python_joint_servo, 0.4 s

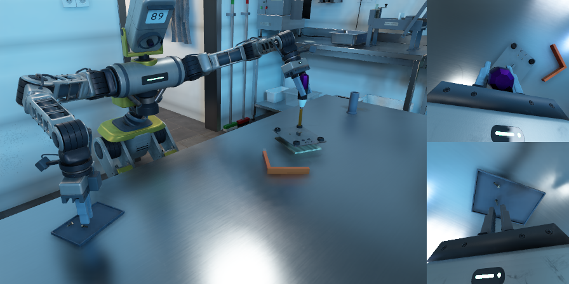R joints 110 54 -122 59 -72 82 129, 515 -472 36, 0 0 -100, -77 63 0, 12. L joints 122 69 -104 96 -94 78 -148, 520 396 183, 51 5 -86, 9 -100 -1, 32. Torso joints 232. Base. Camera 1217 -691 521, -68 61 -40, 67 75 0
right.servo_j([1.912, 0.951, -2.137, 1.033, -1.251, 1.433, 2.260])
right.gripper.move(0.012)
left.servo_j([2.124, 1.209, -1.819, 1.673, -1.636, 1.362, -2.591])
left.gripper.move(0.032)
torso.move(0.232)
base.move(0.000, 0.000, 0.000)

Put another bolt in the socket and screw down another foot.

right.servo_j([1.882, 0.946, -2.141, 1.026, -1.251, 1.407, 2.297])
left.servo_j([2.128, 1.202, -1.811, 1.658, -1.620, 1.374, -2.599])
left.gripper.move(0.022)
